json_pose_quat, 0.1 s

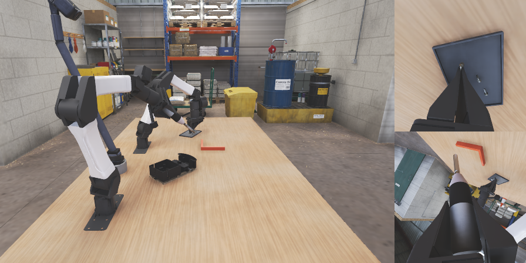R 261 17 255, 57 65 -50, -77 22 -60, 36. L 328 508 26, 4 -1 -100, -62 78 -3, 2. Camera 368 -1014 498, 0 96 -30, 100 -1 -1
{"right": {"position": [0.261, 0.017, 0.255], "rotation": [0.502, -0.623, 0.599, 0.022], "gripper": 0.036}, "left": {"position": [0.328, 0.508, 0.026], "rotation": [0.019, -0.329, 0.944, -0.012], "gripper": 0.002}}

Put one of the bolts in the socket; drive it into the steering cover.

{"right": {"position": [0.261, 0.017, 0.256], "gripper": 0.026}, "left": {"position": [0.349, 0.486, 0.041], "rotation": [0.034, -0.330, 0.943, -0.035], "gripper": 0.000}}
